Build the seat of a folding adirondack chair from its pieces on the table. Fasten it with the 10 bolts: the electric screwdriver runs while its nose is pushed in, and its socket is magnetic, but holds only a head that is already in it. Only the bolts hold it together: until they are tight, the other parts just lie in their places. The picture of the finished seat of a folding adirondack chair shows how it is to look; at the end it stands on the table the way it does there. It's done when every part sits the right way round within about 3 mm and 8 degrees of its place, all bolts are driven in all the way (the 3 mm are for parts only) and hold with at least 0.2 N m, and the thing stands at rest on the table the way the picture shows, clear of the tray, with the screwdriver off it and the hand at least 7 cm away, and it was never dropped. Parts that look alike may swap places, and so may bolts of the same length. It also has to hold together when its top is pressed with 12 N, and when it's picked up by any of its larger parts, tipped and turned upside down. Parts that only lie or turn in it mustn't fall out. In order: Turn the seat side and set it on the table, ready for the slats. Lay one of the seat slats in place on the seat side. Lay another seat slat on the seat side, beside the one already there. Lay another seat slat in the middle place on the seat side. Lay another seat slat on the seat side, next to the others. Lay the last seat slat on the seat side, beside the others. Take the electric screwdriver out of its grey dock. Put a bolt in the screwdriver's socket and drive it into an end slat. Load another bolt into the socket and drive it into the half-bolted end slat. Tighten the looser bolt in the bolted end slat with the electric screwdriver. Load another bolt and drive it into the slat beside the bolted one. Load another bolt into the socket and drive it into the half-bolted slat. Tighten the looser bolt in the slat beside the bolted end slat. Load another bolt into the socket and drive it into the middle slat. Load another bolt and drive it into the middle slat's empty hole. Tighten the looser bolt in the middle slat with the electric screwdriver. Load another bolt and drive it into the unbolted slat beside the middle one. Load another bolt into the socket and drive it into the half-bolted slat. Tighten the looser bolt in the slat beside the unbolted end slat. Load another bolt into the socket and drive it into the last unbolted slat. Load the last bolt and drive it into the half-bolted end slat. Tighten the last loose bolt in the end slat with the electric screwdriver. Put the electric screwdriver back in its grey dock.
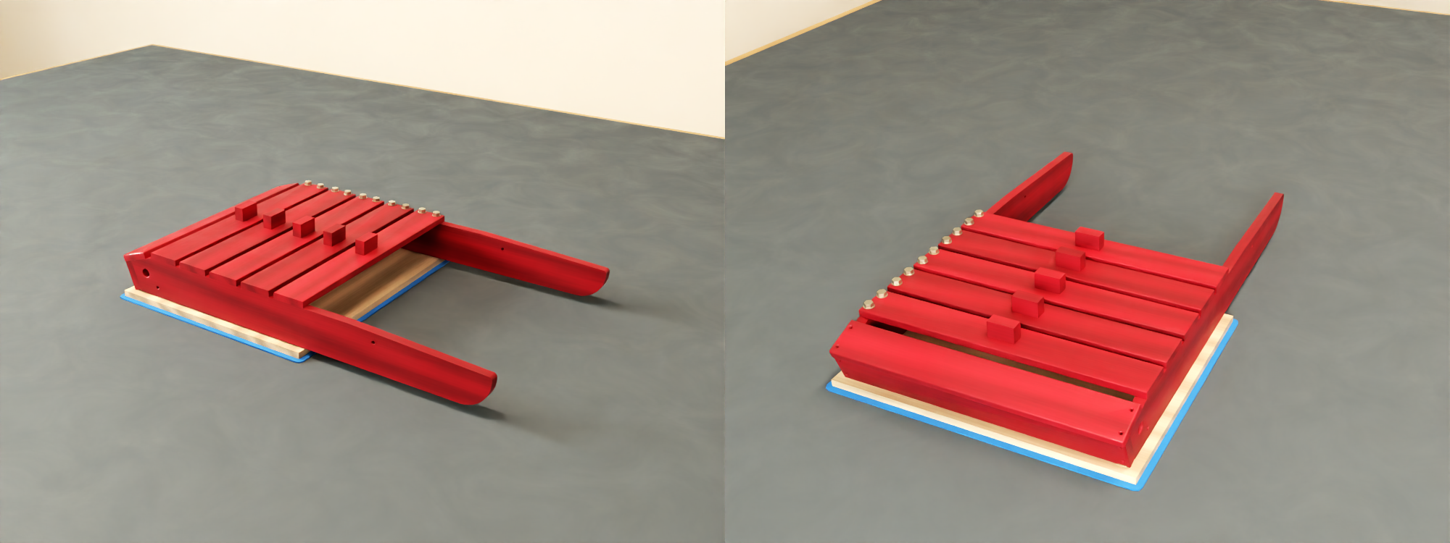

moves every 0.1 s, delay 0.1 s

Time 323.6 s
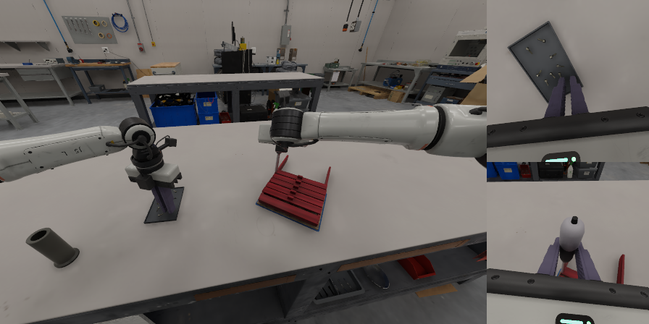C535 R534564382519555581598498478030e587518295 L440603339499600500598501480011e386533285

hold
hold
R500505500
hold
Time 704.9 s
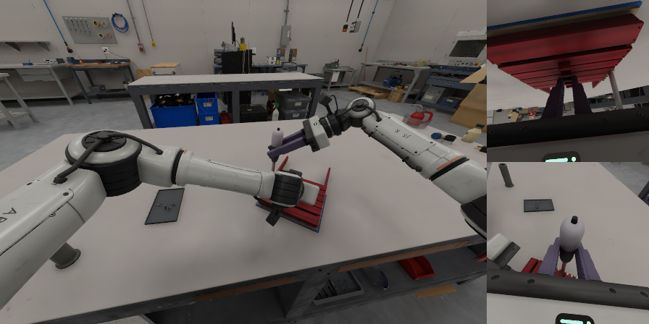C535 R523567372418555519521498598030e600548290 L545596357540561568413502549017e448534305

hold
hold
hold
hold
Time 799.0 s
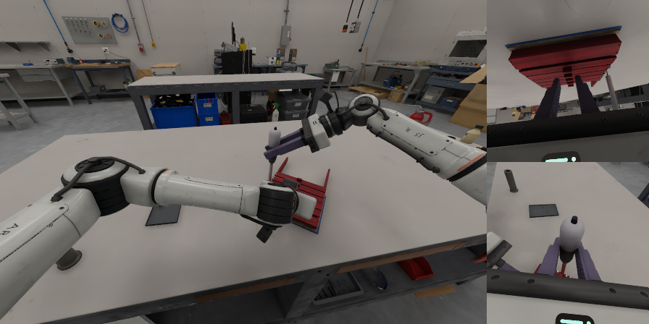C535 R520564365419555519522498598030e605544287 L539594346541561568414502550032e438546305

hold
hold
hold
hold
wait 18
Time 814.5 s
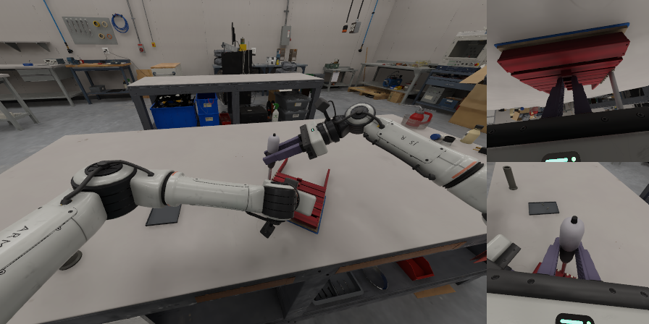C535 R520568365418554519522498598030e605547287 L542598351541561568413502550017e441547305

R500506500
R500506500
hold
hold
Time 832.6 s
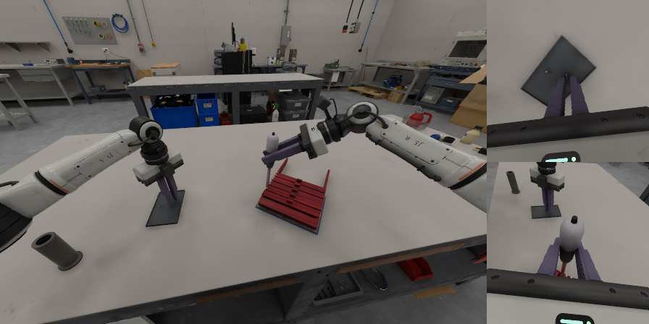C535 R518566362418554519522499598030e607547286 L436608352501600498553501585011e396554290

R500504500 L500505500
R500505500 L500505500
R500509499 L500504500499500500503
R500510500 L500502500
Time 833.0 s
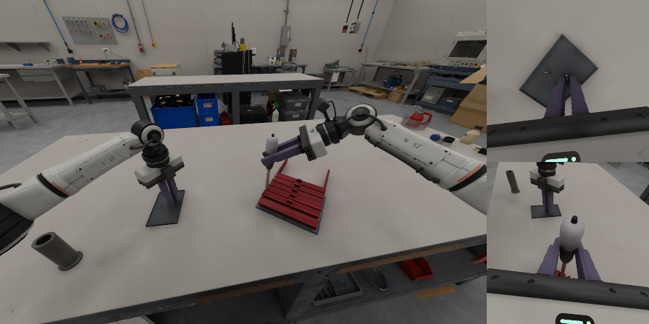C535 R518568363418553519522499598030e607548286 L436610352501600497553502585011e396556290

R500509500
L500501500500500500494
L500501500500500500493
R499508498
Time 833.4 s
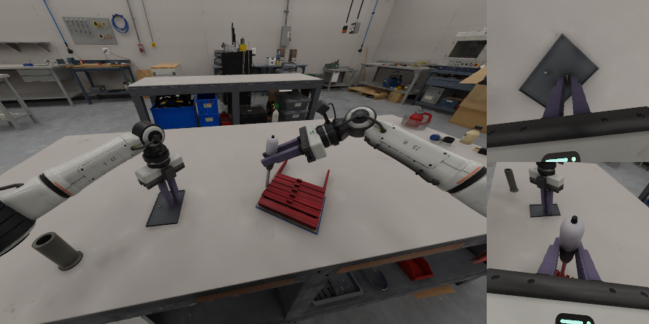C535 R518569363418553520522497597030e607549285 L436610352501600497553502585014e396556290

R499508499498499500500
hold
L500501501500500500495
hold
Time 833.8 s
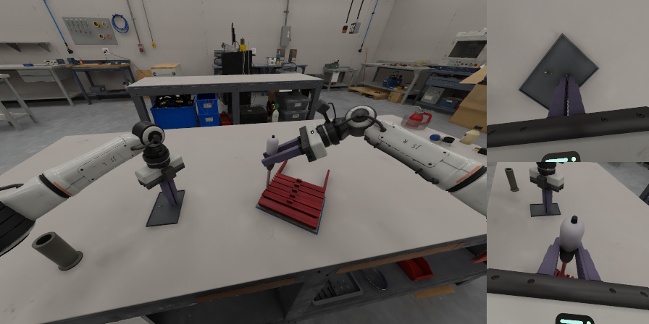C535 R518569363418554519522498598030e606548286 L436610352501600497553502585004e396556290

hold
hold
hold
hold
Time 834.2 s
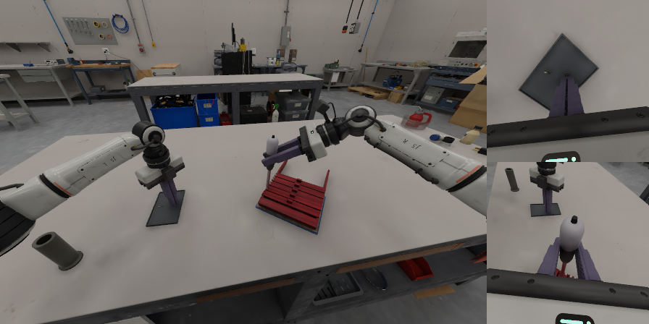C535 R518569363418554519522498598030e606548286 L436610352501600497553502585002e396556290

hold
hold
R498508498
hold
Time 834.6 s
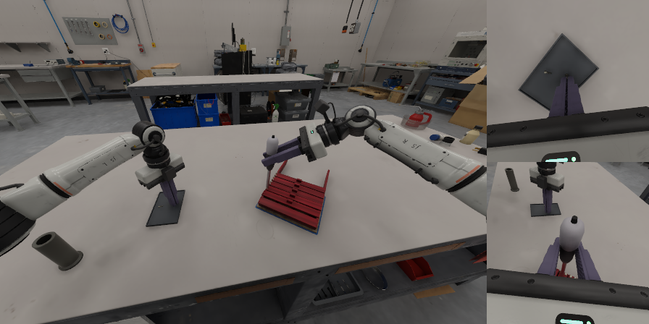C535 R518569363418554519522498598030e606548286 L436610352501600497553502585002e396556290

hold
hold
hold
R499509500
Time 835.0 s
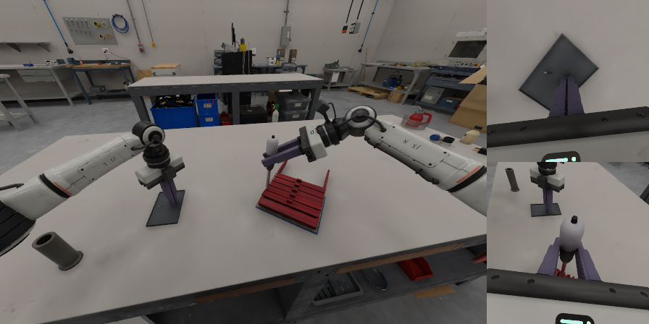C535 R518569363418554519521499598030e607548286 L436610352501600497553502585002e396556290

hold
hold
hold
hold
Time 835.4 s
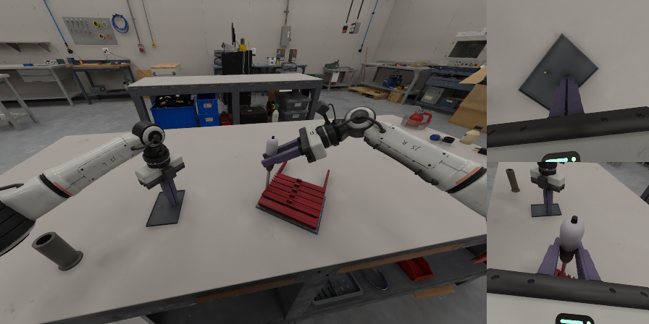C535 R518569363418553519521499598030e607549286 L436610352501600497553502585002e396556290

hold
hold
hold
hold
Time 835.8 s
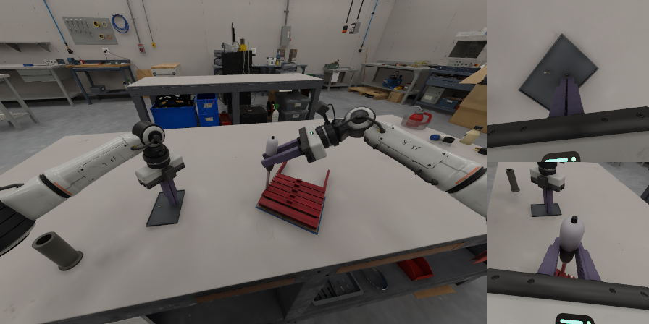C535 R518569363418553519521499598030e607549286 L436610352501600497553502585002e396556290

R500507500
hold
hold
R499506500
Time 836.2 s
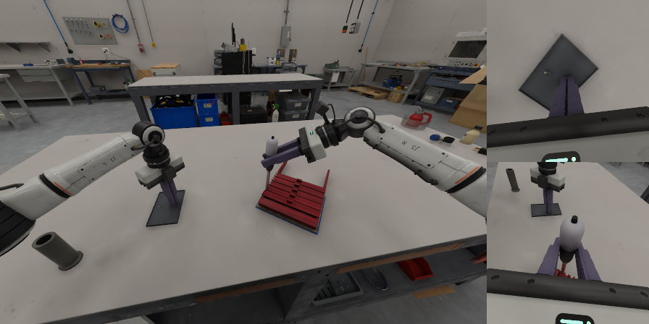C535 R518569363418553519521499598030e606549286 L436610352501600497553502585002e396556290

R499505500
R500502500 L500501500
R500500500
hold
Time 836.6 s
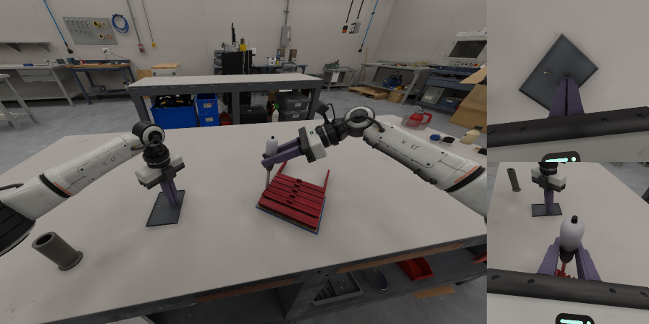C535 R518569363417554518520499598030e606549286 L436610352501600497553502585002e396556290

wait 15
R500502500
R500501500
hold
R500500500
R500503500
R499507500
R499508500
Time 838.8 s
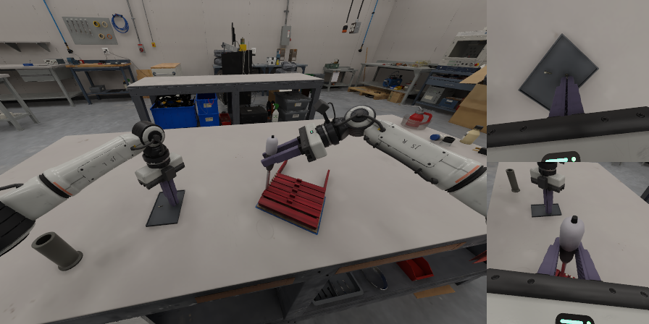C535 R518569363418554519521499598030e606548286 L436610352501600497553502585002e396556290

R500507501
R500506501
hold
hold
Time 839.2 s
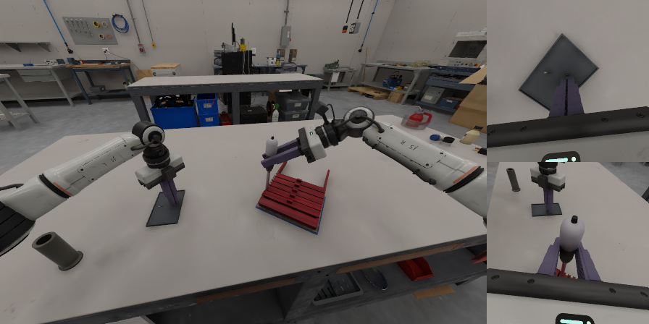C535 R518570363418554518521499598030e606549286 L436610352501600497553502585002e396556290

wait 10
R500504500
R500502500
R499500500
hold
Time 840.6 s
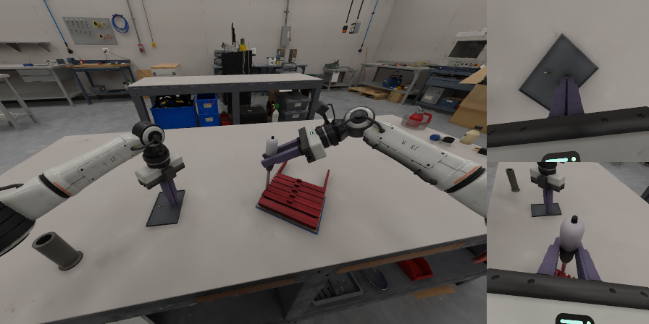C535 R518569363418554519521499598030e606549286 L436610352501600497553502585002e396556290

hold
R500502500
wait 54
R499502500 L500500500
R496503500500500497500 L500495500500501500500
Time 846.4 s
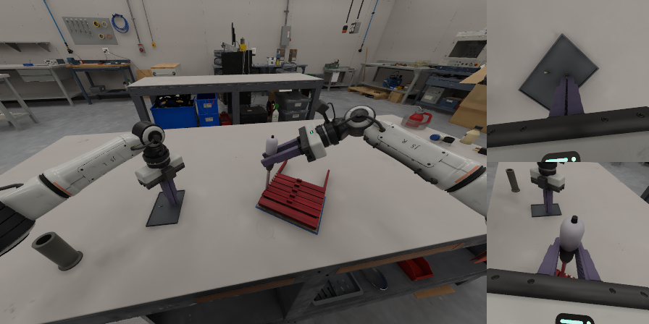C535 R518569363418554519521499598030e606548286 L436610352501600497553502585002e396556290

R493504500500500494500 L501487501500503499500
R488505500500500489500 L503478502501508495500
R484507500500500485500 L506474502501515491500
R482508500500500483500 L511476503502523488500
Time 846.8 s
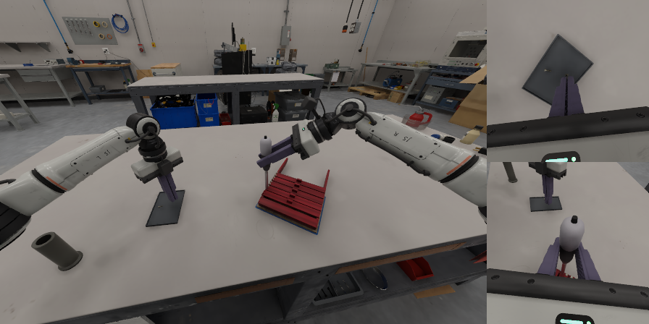C535 R514569363425564519521496598030e603545288 L437603352506600497561498579002e395554290

R483510500500500482500 L516480504504528485500
R484510500500500483500 L519485505506530484500
R486509500500500486500 L520490506508530483500
R491505500500500491500 L522493507510529483500
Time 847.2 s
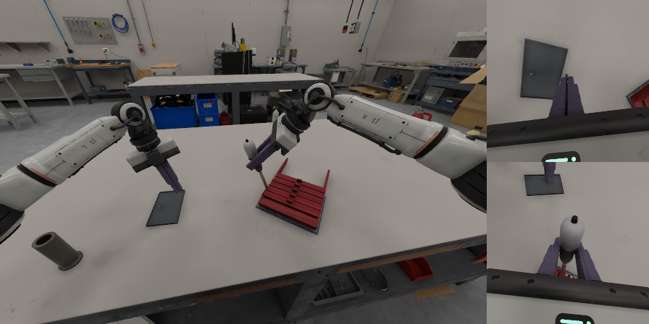C535 R506572363445582519519490598030e592535295 L445595354527596497586477546002e394552290

R494500500500501495500 L522495508512529483500
R496490500500503498500 L522496507513528483500
R497481501500506499500 L522497506515527483500
R497475502501513499500 L521498506518526483500
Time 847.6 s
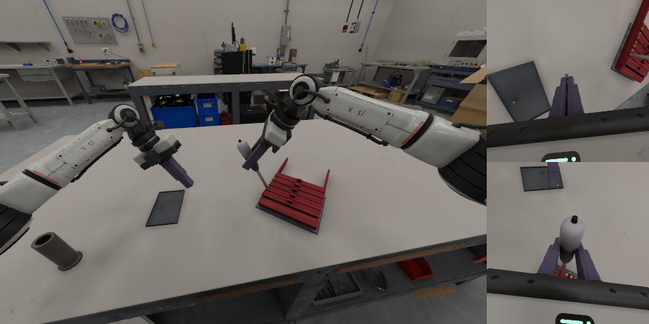C535 R503570362452585520522489597030e586530297 L455593358550587497587450500002e395555290

R498475504502521499500 L520499507519525483500
R498477505504528499500 L520499506520524483500
R498480506505533500500 L521499505522522483500
R496482505507535502500e489472496 L520499506523520483500
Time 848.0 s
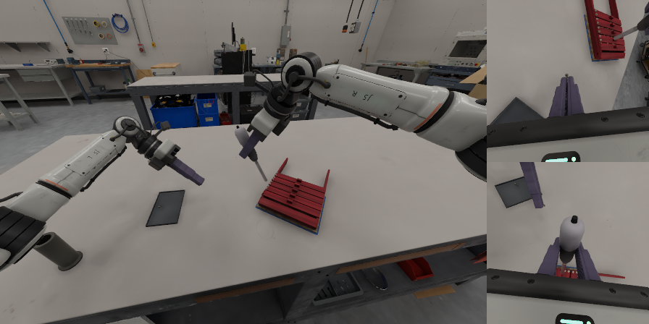C535 R502560364464585539554485583030e585522296 L464592360570571498563437454002e398561289

R495483506508535503500 L520499506524519483500
R494484506509534505500 L520498506526518483500
R493484506511533507500 L521497506527516483500
R493485506513533508500 L522497505528514483500
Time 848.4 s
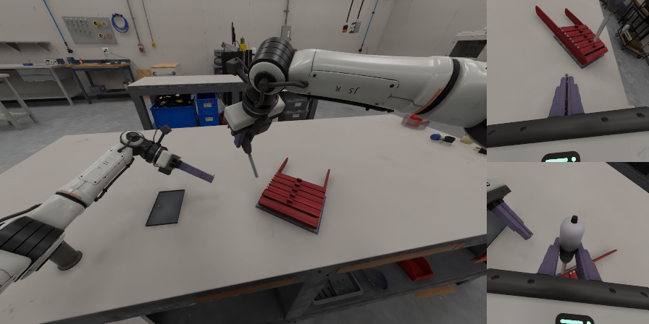C535 R500553365487577563589481542030e578510295 L473590363586551499529450418002e403568289

R492487505514532510500 L523498504528512483500
R490490505515529510500 L523498504527510484500
R490494505514525510500 L524498504525508486500
R492500503511518508500 L523498503518505490500
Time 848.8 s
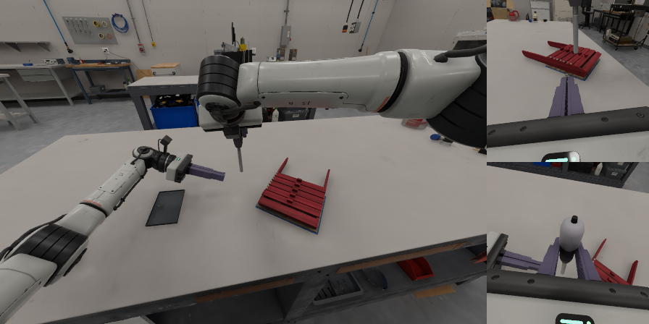C535 R495549366510561579599491495030e563506295 L483589364596528500504485401002e410574290

R495506502508511505500 L520498501511502494500
R497507501504505502500 L513499500505501497500
R499505500501502501500 L507500499
R500502499
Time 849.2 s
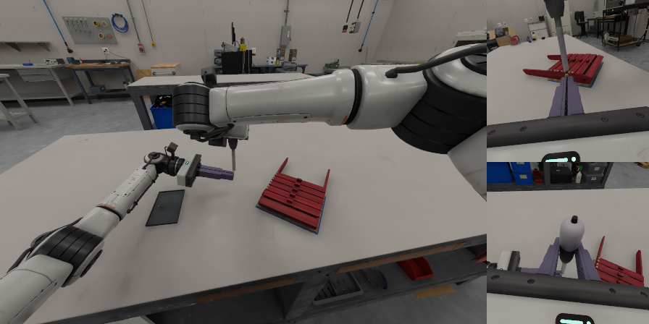C535 R493551367518554582598499479030e554508296 L491589364598520500500499400002e416577291

L501500499
hold
L500500500
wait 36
R500501500
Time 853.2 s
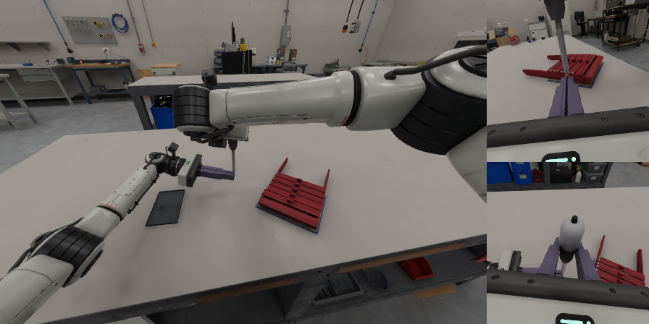C535 R493552366518554582598499479030e554508296 L491589364598520500500499400002e417577291

R500503500
R500504500
R500505500
hold
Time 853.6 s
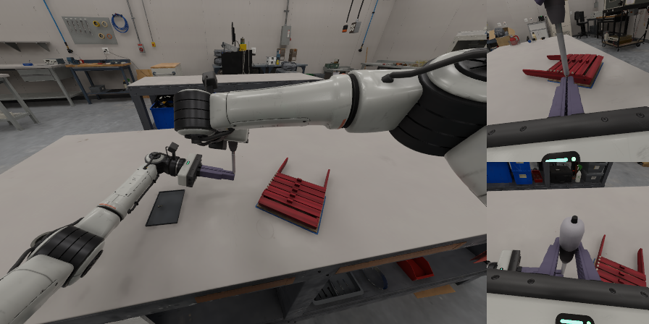C535 R493553367518554582598499479030e554509296 L491589364598520500500499400002e417577291

R499502499
hold
hold
R501501499
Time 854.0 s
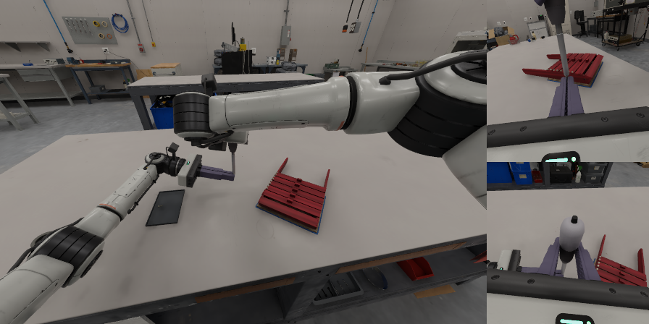C535 R493554366518554582598499479030e554509297 L491589364598521500500498400002e416577291

hold
hold
R501501500
R501501501
R500501501
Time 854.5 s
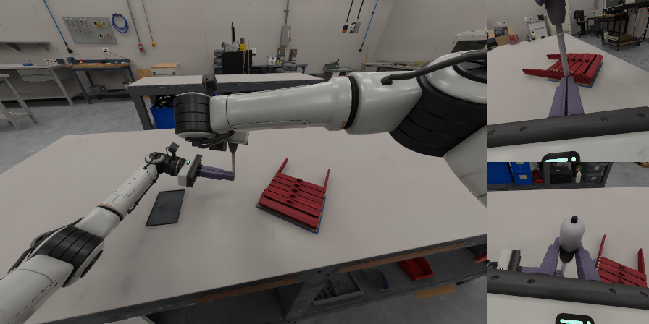C535 R493554366518554582598499479030e554509297 L491589364598521499500499400002e417577291

hold
R498501500
R499501499
R499502498
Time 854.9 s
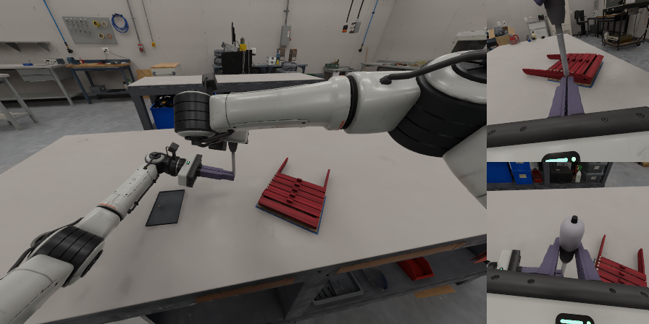C535 R493553367518554582598499479030e554509297 L491589364598521500500499400002e416577291

R501502498
R502502498
R502501500
R502501501
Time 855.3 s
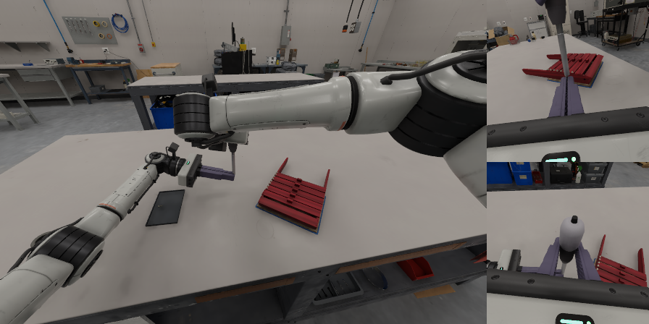C535 R493553366518554583598500479030e554509297 L491589364598521499500499400002e416577291

R500502502
R499502502
R499501502
hold
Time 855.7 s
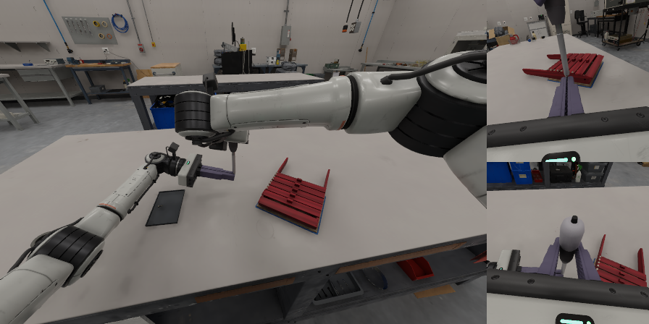C535 R493553367518554582598499479030e554509297 L491589364598521500500499400002e416577291

hold
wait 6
R500501499
hold
R499501498
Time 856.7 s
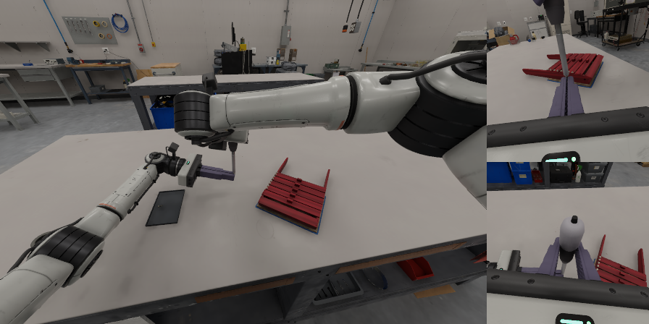C535 R493553367518554582598499479030e554509297 L491589364598521500500499400002e416577291

R499500498
R499500498
hold
hold
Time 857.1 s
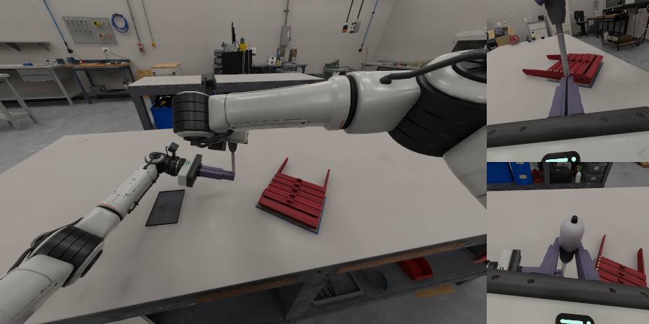C535 R493553366518554582598499479030e554509297 L491589364598521499500499400002e416577291

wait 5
R500499500
R500498500
R500497500
R501498501
R501500501
